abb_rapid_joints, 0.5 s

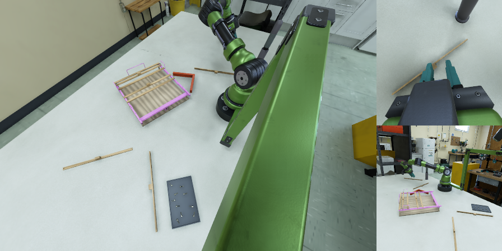R joints 28 73 -65 66 -1 94 57, 165 -473 56, -58 -3 -81, -24 96 14, 31. Camera 12 444 528, 23 -41 -88, -87 -49 0
MoveAbsJ [28.5,72.6,-65.0,65.9,-1.5,93.6,56.8], vmax, fine, tool0;
g_MoveTo 31.5;

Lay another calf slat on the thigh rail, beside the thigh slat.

MoveAbsJ [9.7,72.4,-68.0,90.0,7.2,53.3,62.3], vmax, fine, tool0;
